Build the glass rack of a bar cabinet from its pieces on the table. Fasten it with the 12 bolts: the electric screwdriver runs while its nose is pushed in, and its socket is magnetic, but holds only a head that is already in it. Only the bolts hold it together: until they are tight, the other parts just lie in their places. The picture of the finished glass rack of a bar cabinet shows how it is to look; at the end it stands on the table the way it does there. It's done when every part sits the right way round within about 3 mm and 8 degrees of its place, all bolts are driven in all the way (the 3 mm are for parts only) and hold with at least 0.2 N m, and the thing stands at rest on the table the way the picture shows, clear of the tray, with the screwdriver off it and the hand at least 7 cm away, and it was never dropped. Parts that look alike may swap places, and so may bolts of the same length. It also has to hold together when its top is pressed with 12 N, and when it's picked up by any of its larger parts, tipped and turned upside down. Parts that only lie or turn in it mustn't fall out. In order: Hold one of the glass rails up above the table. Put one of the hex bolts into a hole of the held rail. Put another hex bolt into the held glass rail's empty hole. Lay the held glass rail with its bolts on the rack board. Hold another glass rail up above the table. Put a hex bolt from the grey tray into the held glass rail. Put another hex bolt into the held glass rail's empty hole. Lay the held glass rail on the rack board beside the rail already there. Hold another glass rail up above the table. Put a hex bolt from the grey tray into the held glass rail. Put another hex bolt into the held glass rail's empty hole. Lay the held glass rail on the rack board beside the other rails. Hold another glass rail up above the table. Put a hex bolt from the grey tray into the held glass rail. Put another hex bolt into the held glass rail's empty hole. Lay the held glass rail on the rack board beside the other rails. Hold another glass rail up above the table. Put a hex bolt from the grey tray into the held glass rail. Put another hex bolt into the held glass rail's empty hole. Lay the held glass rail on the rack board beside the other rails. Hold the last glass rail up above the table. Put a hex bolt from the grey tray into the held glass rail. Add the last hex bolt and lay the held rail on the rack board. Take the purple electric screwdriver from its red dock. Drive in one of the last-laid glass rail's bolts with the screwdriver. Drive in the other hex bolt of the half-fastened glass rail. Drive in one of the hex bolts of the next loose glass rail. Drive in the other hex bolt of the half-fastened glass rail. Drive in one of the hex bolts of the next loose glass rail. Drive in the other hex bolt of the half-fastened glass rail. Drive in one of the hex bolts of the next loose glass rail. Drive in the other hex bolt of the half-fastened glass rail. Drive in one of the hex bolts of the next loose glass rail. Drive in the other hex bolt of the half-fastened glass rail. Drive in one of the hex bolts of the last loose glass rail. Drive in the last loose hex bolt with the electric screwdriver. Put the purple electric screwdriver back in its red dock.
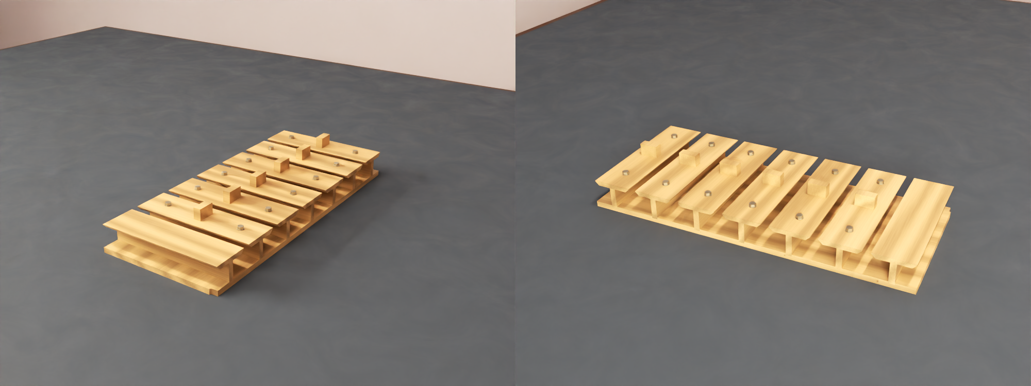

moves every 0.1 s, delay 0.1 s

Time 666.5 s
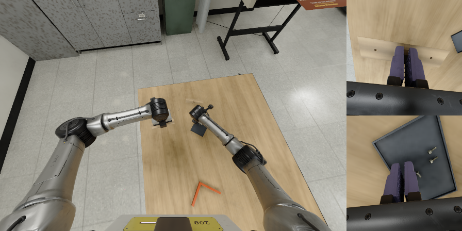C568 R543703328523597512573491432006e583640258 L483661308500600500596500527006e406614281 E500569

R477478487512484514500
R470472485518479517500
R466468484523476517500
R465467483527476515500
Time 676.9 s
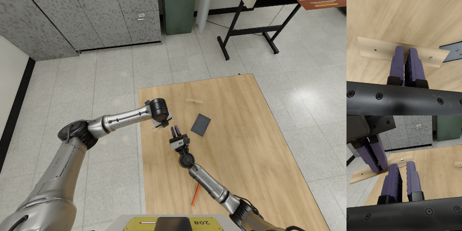C568 R500661302463506593592512536011e581654206 L483661308500600500576500565006e407618278 E500569

R521520511473490512503 L501500501500481500500
R522522512470491512496 L500501500500488500500
R525525513466493510500e554467561 L500500500500494500500
R529528515463496507500
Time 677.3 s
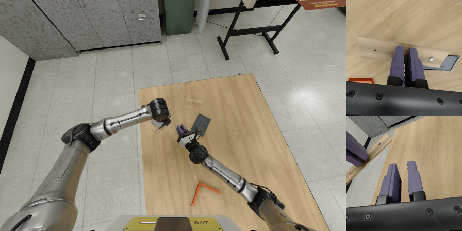C568 R509669306448533579583542537014e602644226 L483662308500600500557500582006e408620277 E500569

R535531516461501502506
R538533515460506496500 L499500501
R542535515463511488500e513465551
R543535516467515480500
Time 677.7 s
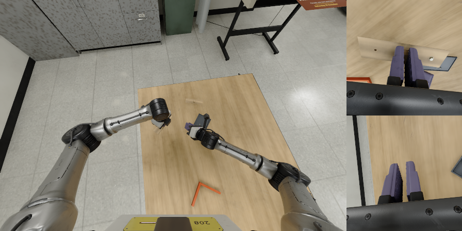C568 R524683313451570552584554506010e614628249 L483661308500600500557500582006e407620277 E500569

R542535517472517474500
R537533516478517471500
R530527513485515474500
R521521508490511480500
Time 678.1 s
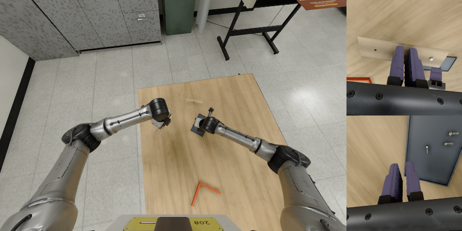C568 R541696320492595529594517470010e606626261 L483661308500600500557500582006e407620277 E500569

R512515504495507487500
R505509502498503493500
R501504501
hold
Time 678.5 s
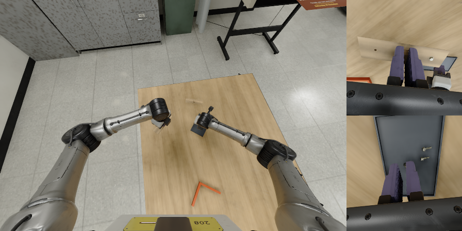C568 R545702322510597522592499462010e601628264 L483661308500600500557500582006e408620277 E500569

hold
hold
hold
hold
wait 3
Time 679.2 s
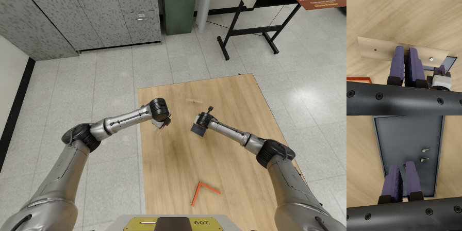C568 R545702322510597523592499462010e601628264 L483661308500600500557500582006e407620277 E500569

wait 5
R501500501
R502503504500498500500
R503506508500495501500
R503507509499493501500
R503507509499493501500
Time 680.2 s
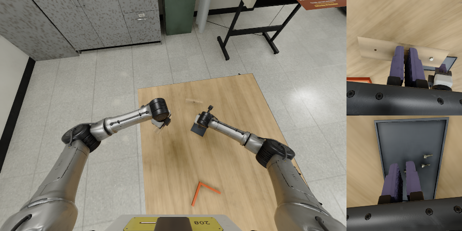C568 R546704325508597523595500468010e600627265 L483661308500600500557500582006e408620277 E500569

R502506506500496500500
R500506502
R500505499
R500504499
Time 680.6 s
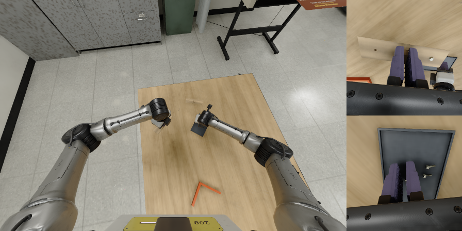C568 R547706326507597523596500471010e599628265 L483661308500600500557500582006e408620277 E500569

hold
R500501500500500500497
hold
hold
hold
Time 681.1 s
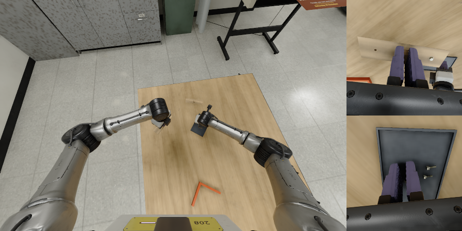C568 R547707326507597523596500471010e599628265 L483661308500600500557500582006e408620277 E500569

hold
R500500500500500500497
R500499500
R500495500
